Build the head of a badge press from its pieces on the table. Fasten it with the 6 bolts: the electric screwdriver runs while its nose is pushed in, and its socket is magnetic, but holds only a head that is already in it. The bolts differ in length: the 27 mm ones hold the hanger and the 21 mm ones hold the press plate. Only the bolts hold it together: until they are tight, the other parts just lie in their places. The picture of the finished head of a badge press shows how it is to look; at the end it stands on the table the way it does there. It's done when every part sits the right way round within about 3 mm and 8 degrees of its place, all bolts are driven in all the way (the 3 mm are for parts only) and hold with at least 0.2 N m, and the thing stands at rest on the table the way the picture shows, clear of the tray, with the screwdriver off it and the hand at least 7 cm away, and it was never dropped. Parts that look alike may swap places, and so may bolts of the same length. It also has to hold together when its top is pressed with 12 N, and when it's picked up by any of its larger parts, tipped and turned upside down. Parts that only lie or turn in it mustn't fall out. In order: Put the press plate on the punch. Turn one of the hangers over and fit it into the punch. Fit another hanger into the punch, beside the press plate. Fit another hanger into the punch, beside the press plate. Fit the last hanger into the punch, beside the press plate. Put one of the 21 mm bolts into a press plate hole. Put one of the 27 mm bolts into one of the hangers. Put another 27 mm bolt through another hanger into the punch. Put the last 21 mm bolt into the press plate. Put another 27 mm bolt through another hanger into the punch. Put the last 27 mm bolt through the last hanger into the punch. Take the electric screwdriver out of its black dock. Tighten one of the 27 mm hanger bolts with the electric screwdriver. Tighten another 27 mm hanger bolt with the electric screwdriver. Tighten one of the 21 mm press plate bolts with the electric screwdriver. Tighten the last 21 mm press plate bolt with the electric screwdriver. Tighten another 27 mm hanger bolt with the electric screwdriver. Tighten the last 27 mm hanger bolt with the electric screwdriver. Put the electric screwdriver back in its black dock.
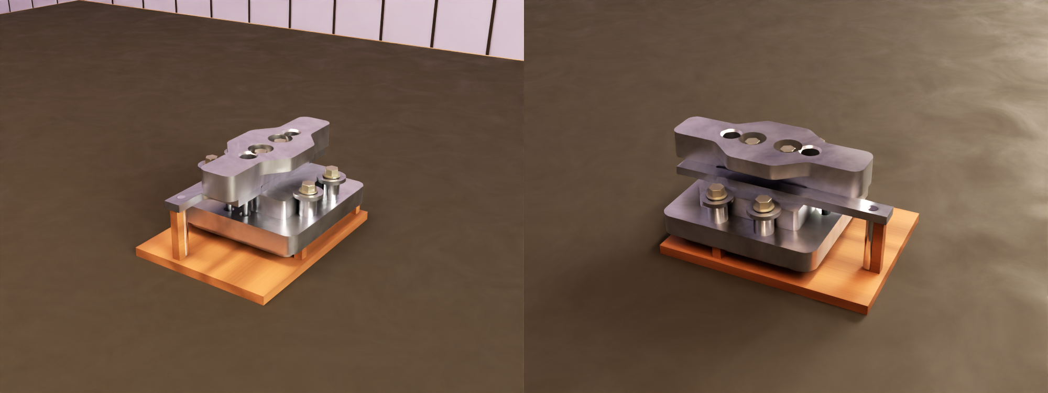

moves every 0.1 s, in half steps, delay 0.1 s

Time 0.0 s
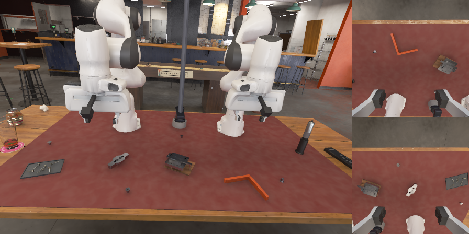C524 R442574390501600500400501498080e429488505 L575573407500600500400500498080e602486519

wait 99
R500502502500500500486
R501514514
R500530526
R497548540500506500500
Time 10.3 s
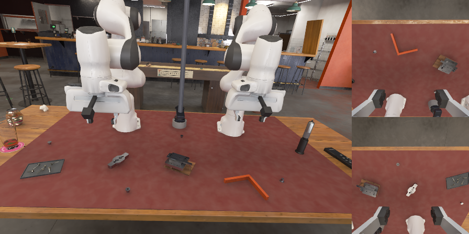C524 R442577393501600500400501498066e428487506 L575573407500600500400500498080e602486519

R494560552500512500500
R491568561500518500500
R490572565500524500500
R492576566500526500500
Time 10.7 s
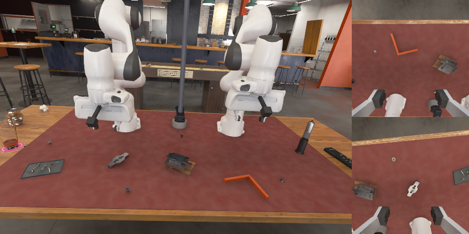C524 R440591405500600500401500511066e428486511 L575573407500600500400500497080e602486519

R494576564500528500500
R497578562500528500500
R497578560500528500500
R495580560500528500500
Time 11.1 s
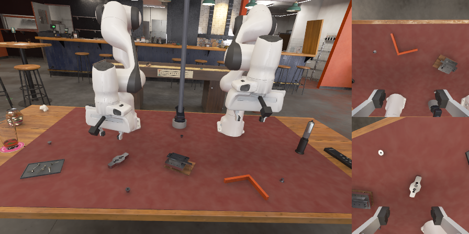C524 R439608419500600500405500532066e428486512 L575573407500600500400500498080e602486519

R493580558500526500500
R493582556500524500500
R495582552500520500500
R499578540500514500500
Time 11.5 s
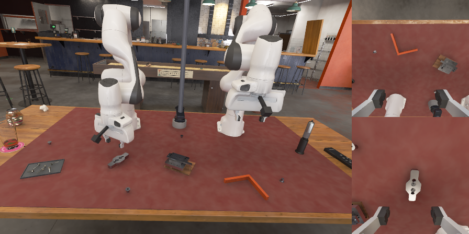C524 R438625430500600500413500549066e429488505 L575573407500600500400500498080e602486519

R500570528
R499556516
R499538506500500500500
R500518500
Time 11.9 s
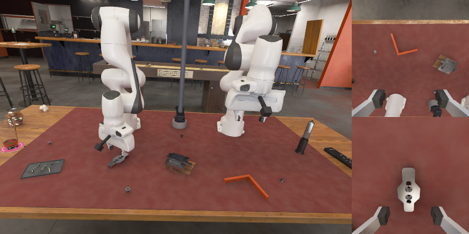C524 R437637434500600500414500552066e429491495 L575573408500600500400500498080e602486519

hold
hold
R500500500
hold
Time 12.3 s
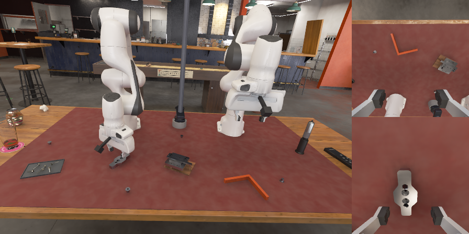C524 R438638434500600500414500552066e430492492 L575573407500600500400500498080e602486519

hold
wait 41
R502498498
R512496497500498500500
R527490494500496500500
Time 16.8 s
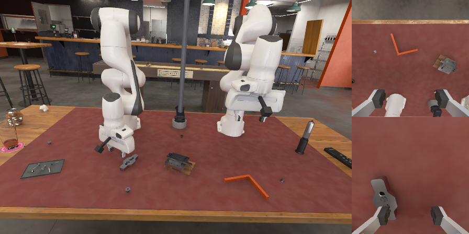C524 R438638434500600500414500552066e430492493 L575573407500600500400500498080e602486519

R543484492500490500500
R555482489500484500500
R555490489500486500500
R545502490500490500500
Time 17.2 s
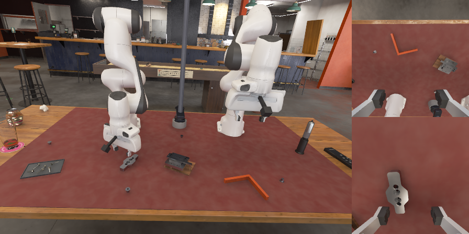C524 R448635432500600500410500544066e433491494 L575573407500600500400500498080e602486519

R526516496
R508524499
R500518500
hold
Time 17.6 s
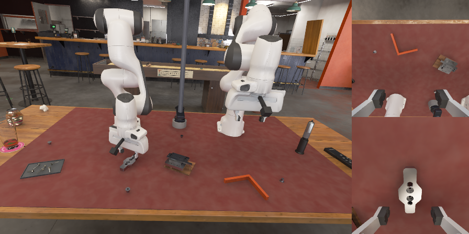C524 R452638431500600500409500541066e434493491 L575573408500600500400500498080e602486519

hold
hold
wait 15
R500506500
R502518502
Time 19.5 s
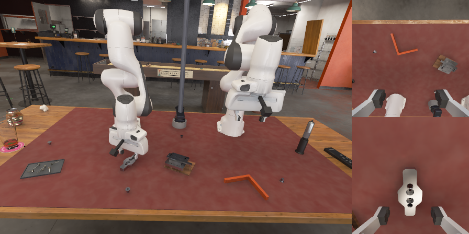C524 R452639431500600500409500541066e434494489 L575573408500600500400500497080e602486519

R502530502
R502532502
R500528502
R500520502
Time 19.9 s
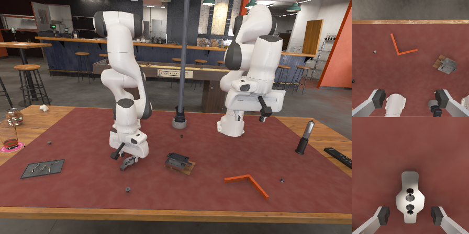C524 R452644432500600500409500542066e436497485 L575573407500600500400500498080e602486519

R500514502
R500510500
R500510500
R500512500
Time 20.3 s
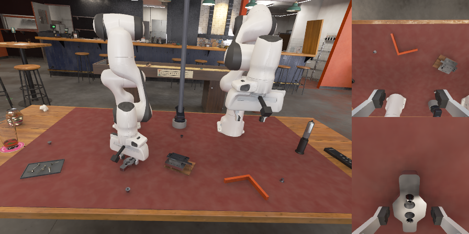C524 R452648432500600500409500541066e437499481 L575573407500600500400500498080e602486519

R500512502
hold
hold
hold
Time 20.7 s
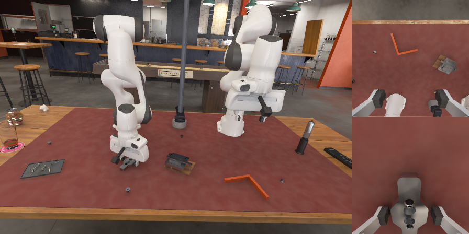C524 R452649432500600500409500541066e437500479 L575573407500600500400500498080e602486519

R500500500500500500476
hold
hold
hold
hold
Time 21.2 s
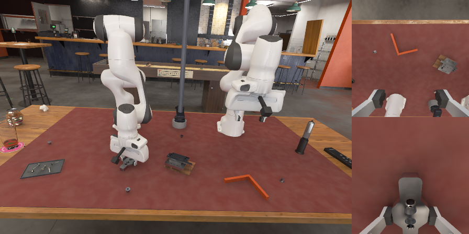C524 R452649432500600500409500541050e437500479 L575573407500600500400500498080e602486519

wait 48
R500492500 L490504503
R500480498 L475512508
R500462498 L455520514499512508500
R504446498 L442526519498530518500
